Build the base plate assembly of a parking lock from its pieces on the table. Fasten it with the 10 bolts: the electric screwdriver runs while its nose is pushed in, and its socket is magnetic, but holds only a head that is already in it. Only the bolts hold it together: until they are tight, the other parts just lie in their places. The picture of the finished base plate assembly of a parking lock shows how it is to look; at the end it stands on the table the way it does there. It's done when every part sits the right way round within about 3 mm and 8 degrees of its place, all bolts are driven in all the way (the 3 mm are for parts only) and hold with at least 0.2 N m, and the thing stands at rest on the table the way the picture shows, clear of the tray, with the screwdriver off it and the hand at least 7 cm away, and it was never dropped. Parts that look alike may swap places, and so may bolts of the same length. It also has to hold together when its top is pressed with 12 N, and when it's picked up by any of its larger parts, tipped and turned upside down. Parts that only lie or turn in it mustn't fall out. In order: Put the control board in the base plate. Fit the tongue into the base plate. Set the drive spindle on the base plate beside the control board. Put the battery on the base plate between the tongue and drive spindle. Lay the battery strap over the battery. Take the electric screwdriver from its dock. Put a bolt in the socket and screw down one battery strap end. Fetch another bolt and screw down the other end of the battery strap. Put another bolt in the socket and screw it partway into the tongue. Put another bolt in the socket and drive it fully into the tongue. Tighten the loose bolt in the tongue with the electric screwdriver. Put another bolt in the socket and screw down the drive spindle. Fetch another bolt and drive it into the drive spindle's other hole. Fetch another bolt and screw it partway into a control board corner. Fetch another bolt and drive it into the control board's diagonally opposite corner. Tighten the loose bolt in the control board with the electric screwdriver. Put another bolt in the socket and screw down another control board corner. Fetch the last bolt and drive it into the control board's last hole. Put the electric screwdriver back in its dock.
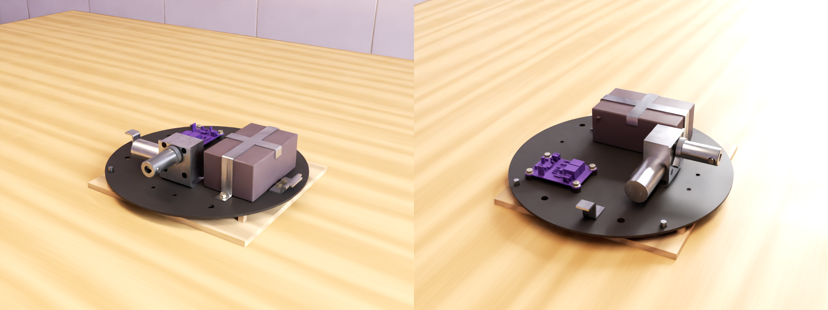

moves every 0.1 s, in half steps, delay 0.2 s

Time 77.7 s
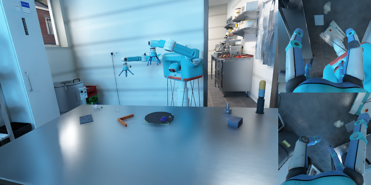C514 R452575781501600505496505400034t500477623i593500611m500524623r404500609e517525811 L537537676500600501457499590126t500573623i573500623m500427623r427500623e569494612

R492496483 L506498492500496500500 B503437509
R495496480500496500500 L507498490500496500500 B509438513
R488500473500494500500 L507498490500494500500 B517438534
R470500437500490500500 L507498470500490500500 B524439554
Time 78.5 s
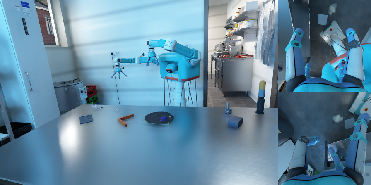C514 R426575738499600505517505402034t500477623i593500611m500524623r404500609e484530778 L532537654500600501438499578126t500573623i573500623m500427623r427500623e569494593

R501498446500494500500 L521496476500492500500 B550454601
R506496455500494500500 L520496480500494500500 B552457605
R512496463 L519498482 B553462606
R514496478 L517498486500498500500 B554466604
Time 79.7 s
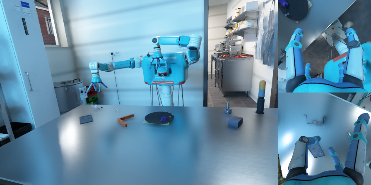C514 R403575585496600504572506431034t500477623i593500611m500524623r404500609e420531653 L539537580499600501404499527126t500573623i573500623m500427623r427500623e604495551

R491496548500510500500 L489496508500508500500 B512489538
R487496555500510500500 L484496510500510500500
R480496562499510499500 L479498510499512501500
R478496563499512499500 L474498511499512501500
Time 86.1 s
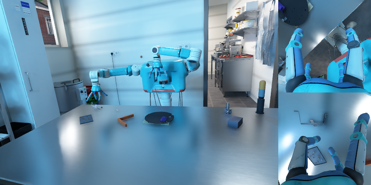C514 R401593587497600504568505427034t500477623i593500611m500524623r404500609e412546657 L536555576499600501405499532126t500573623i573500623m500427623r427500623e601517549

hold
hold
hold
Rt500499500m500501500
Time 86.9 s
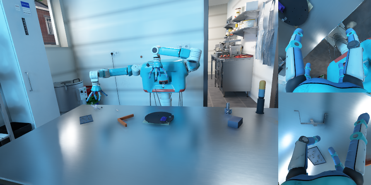C514 R402593587496600504575505434036t500475623i593500611m500525623r404500609e412546657 L536555575499600501405499532126t500573623i573500623m500427623r427500623e601517549

R528496495500438497500t500498500m500503500
R528496495500438497500t500498500
R528496495501438499500t500497500m500503500
R528496495501438499500
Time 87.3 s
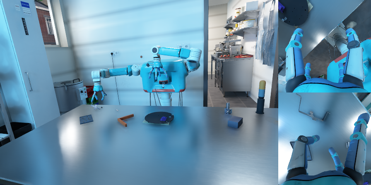C514 R408593585497600503596503473041t500473623i593500611m500527623r404500609e412547656 L536555575499600501405499532126t500573623i573500623m500427623r427500623e601517549

R530498496501438496500t500498500m500502500
R531500497501438496500m500502500
R531498497500438497500
R530498496500438497500
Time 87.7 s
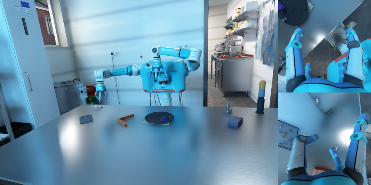C514 R414593584498600503598501520046t500470623i593500611m500530623r404500609e412547655 L536555576499600501405499532126t500573623i573500623m500427623r427500623e601517549

R528496495501438499500
R528496495501438499500
R530498493500438497500
R528498495500438497500
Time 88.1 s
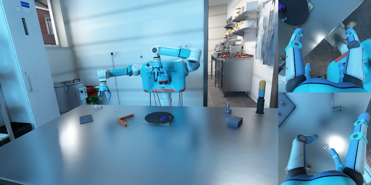C514 R420593582498600503581500558047t500470623i593500611m500531623r404500609e412548653 L536555576499600501405499532126t500573623i573500623m500427623r427500623e601517549

R528498497499438499500
R528496497499438499500
R530498496500438497500
R528498495501438499500
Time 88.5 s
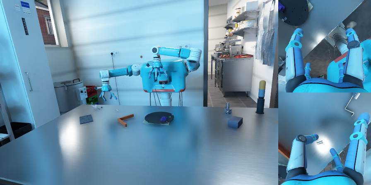C514 R427594581499600502545499589047t500470623i593500611m500531623r404500609e412549651 L536555575499600501405499532126t500573623i573500623m500427623r427500623e601517549

R528498495500438500500
R528496497499438499500
R528496497499438499500
R530498496499438499500
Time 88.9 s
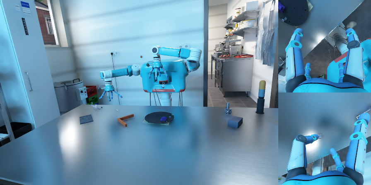C514 R433594580499600501499499600047t500470623i593500611m500531623r404500609e413550648 L536555575499600501405499532126t500573623i573500623m500427623r427500623e601517549

R528508495500442497500
R526518495501444499500
R518536496500460500500
R508552500499480499500
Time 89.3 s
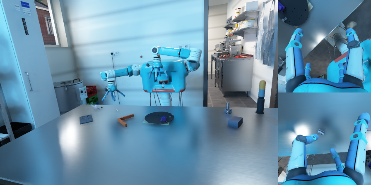C514 R440597579500600501450499587047t500470623i593500611m500531623r404500609e414552645 L536555576499600501405499532126t500573623i573500623m500427623r427500623e601517549

R503560503499492499500
R501558501
R503546500
R501534501
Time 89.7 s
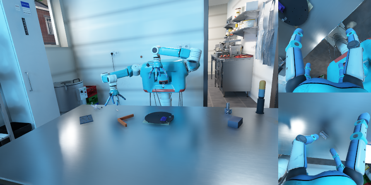C514 R442608578500600501442500581047t500470623i593500611m500531623r404500609e414558646 L536555576499600501405499532126t500573623i573500623m500427623r427500623e601517549

R500518503
hold
R500496500
hold
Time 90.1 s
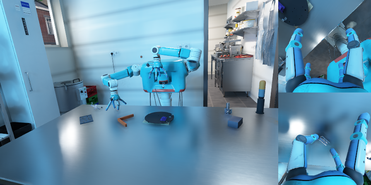C514 R442615579500600501442500582047t500470623i593500611m500531623r404500609e415561646 L536555576499600501405499532126t500573623i573500623m500427623r427500623e601517549

hold
hold
hold
hold
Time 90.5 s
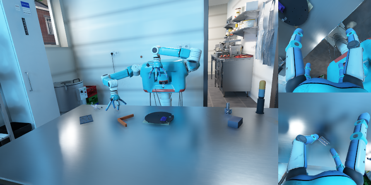C514 R442615578500600501442500582047t500470623i593500611m500531623r404500609e415561646 L536555575499600501405499532126t500573623i573500623m500427623r427500623e601517549

hold
hold
hold
hold
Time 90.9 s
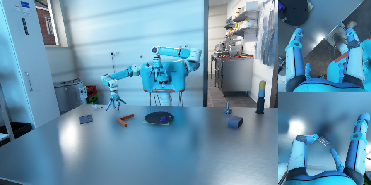C514 R442615578500600501442500582047t500470623i593500611m500531623r404500609e415561646 L536555575499600501405499532126t500573623i573500623m500427623r427500623e601517549

hold
hold
hold
hold
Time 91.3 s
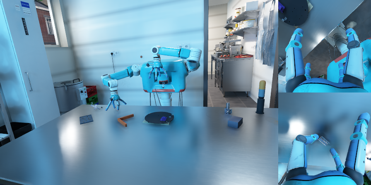C514 R442615578500600501442500582047t500470623i593500611m500531623r404500609e415561646 L536555576499600501405499532126t500573623i573500623m500427623r427500623e601517549

hold
hold
hold
hold
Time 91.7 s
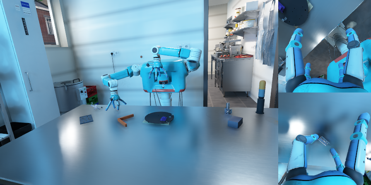C514 R442615578500600501442500582047t500470623i593500611m500531623r404500609e415561646 L536555576499600501405499532126t500573623i573500623m500427623r427500623e601517549

hold
hold
hold
hold
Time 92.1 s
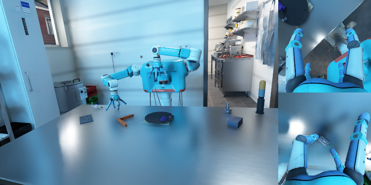C514 R442615578500600501442500582047t500470623i593500611m500531623r404500609e415561646 L536555576499600501405499532126t500573623i573500623m500427623r427500623e601517549

hold
hold
hold
hold
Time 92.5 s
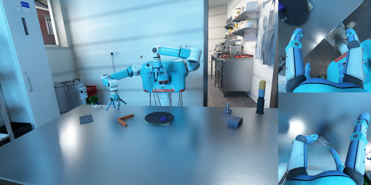C514 R442615578500600501442500582047t500470623i593500611m500531623r404500609e415561646 L536555576499600501405499532126t500573623i573500623m500427623r427500623e601517549

hold
hold
hold
hold
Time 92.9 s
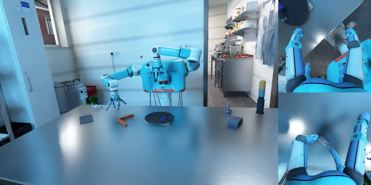C514 R442615578500600501442500582047t500470623i593500611m500531623r404500609e415561646 L536555576499600501405499532126t500573623i573500623m500427623r427500623e601517549

hold
hold
hold
hold
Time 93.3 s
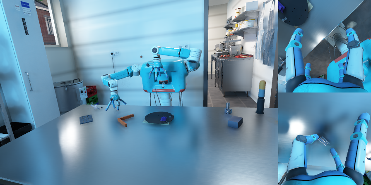C514 R442615578500600501442500582047t500470623i593500611m500531623r404500609e415561646 L536555576499600501405499532126t500573623i573500623m500427623r427500623e601517549

hold
hold
hold
hold
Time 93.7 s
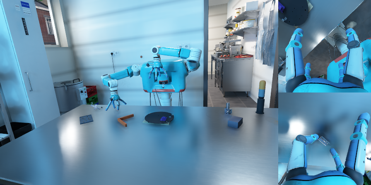C514 R442615578500600501442500582047t500470623i593500611m500531623r404500609e415561646 L536555576499600501405499532126t500573623i573500623m500427623r427500623e601517549

hold
hold
R501498501
R504504504500504500500
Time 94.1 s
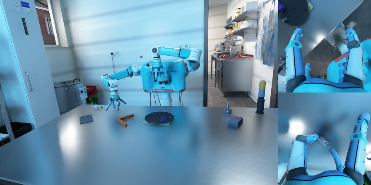C514 R442615578500600501442500582047t500470623i593500611m500531623r404500609e415561646 L536555576499600501405499532126t500573623i573500623m500427623r427500623e601517549

R506510506500506500500
R504512504
R503512503
R500508503
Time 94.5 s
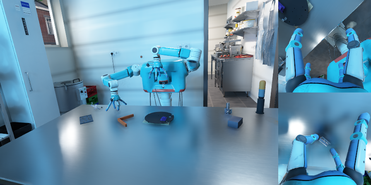C514 R442617579500600501444500583047t500470623i593500611m500531623r404500609e415562646 L536555576499600501405499532126t500573623i573500623m500427623r427500623e601517549

R500504503t500505500m500496500
R501500501t500506500m500495500
R501500501
Rt500506500m500495500
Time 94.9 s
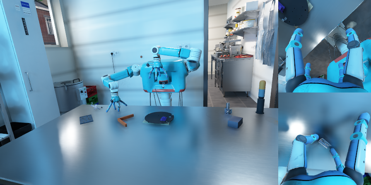C514 R443619579500600500444500583043t500472624i593500611m500529623r404500609e415562647 L536555576499600501405499532126t500573623i573500623m500427623r427500623e601517549

R500502503501502501500t500506500m500495500
Rt500507499m500495500
R499504504501500501500t500507499m500495500
Rt500507499m500495500
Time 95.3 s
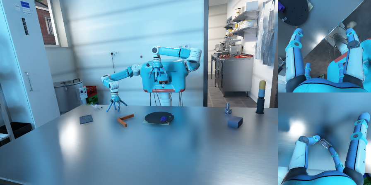C514 R443619579500600500445500583035t500476624i593500611m500524623r404500609e415563646 L536555576499600501405499532126t500573623i573500623m500427623r427500623e601517549

R499502504t500506500m500495500
Rt500501500m500497500
Rt500504498i502500498m500493497r501500501
Rt500506497i500500499m500491496r503500503
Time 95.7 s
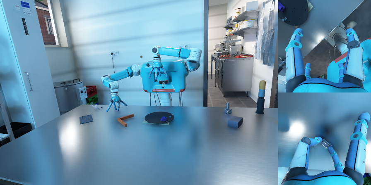C514 R443618579500600500445500583026t500481624i594500611m500521624r404500609e415563646 L536555576499600501405499532126t500573623i573500623m500427623r427500623e601517549

Rt500508497i499500501m500490496r504500503
Ri499500501r505500504
Rt500505498i499500501m500491497r505500504
Rt500506497i498500501m500490495r505500504
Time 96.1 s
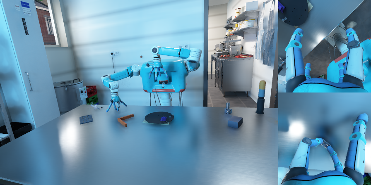C514 R442619579499600500445500583019t500485622i591500613m500518622r409500612e415563646 L536555576499600501405499532126t500573623i573500623m500427623r427500623e601517549

Rt500507497i497500502m500488495r506500504
Rt500508496i497500502m500487494r506500504
Ri494500504m500486493r506500504
Rt500509495m500485492r506500503
Ri494500504r506500503
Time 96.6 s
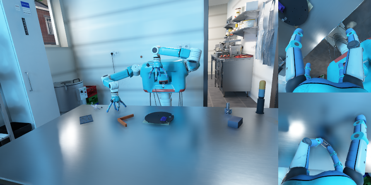C514 R442619579499600500445499583019t500485622i588500615m500518622r415500617e415563646 L536555576499600501405499532126t500573623i573500623m500427623r427500623e601517549

Ri495500503
Rm500485493r505500502
R500496503
R500490503i498500501
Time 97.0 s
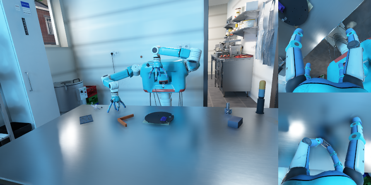C514 R442619579499600500445499583019t500485622i581500620m500517622r422500620e415563646 L536555576499600501405499532126t500573623i573500623m500427623r427500623e601517549

R501484501i498500501
R501480501r501500501
R501476501i498500501
R501472501
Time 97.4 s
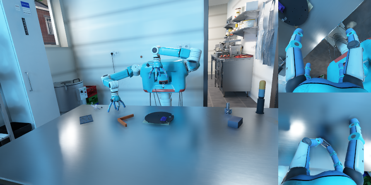C514 R443616579500600501445499583019t500484622i579500621m500517622r424500622e415561646 L536555576499600501405499532126t500573623i573500623m500427623r427500623e601517549

R501478501
hold
Ri499500500
hold
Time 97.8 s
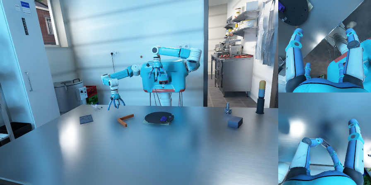C514 R443613579500600501445499583019t500484622i576500622m500517622r425500622e415560646 L536555575499600501405499532126t500573623i573500623m500427623r427500623e601517549

Ri499500500
Ri498500501
hold
hold
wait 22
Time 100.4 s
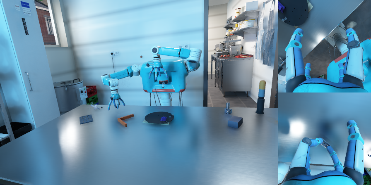C514 R443613579500600501445499583019t500484622i575500622m500517622r425500622e415560646 L536555576499600501405499532126t500573623i573500623m500427623r427500623e601517549

hold
hold
hold
hold
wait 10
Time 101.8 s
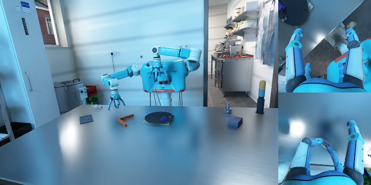C514 R443613579500600501445499583019t500484622i575500622m500517622r425500622e415560646 L536555576499600501405499532126t500573623i573500623m500427623r427500623e601517549

R500490500 L504498499
R500476500 L514502492e521488499
R501456501 L527508482e538484496
R503436503 L543514472
R506426500500494500500 L556520462
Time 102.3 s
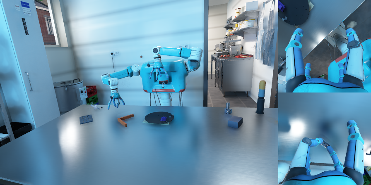C514 R443609579500600501445499583019t500484622i575500622m500517622r425500622e414558646 L539557573499600501405499532126t500573623i573500623m500427623r427500623e605516548

R520432489500482500500 L566526455
R534448475500468500500 L571526453
R546470464500456500500 L573528448
R554488458500448500500 L573528448
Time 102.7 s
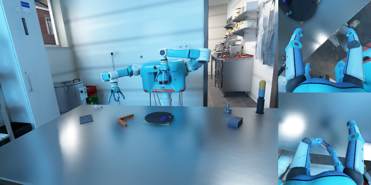C514 R448594575500600500431499572019t500484622i575500622m500517622r425500622e415553641 L554563562499600501405499532126t500573623i573500623m500427623r427500623e621521545

R557494455500446500500e526492438 L573528448
R556494454499446501500 L571528450
R553496454499446501500 L570528451
R553498454500446500500 L568528453
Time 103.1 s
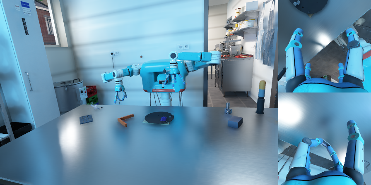C514 R460594565499600500408499538019t500484622i575500622m500517622r425500622e421552627 L570571551499600501405499532126t500573623i573500623m500427623r427500623e639527546

R551494452499446501500 L567526451
R551494452499444501500 L567524454
R551496452499444501500 L560520458
R551500452499446499500 L547516465
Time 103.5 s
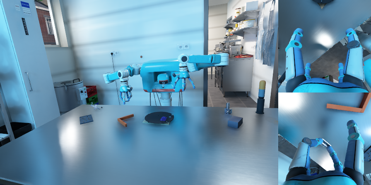C514 R470593556498600500400498502019t500484622i575500622m500517622r425500622e430553615 L583576541499600501405499532126t500573623i573500623m500427623r427500623e654531550

R551500452500446500500 L534512475
R554496452499446501500 L521506485
R556496454499446501500
R554498452499444501500
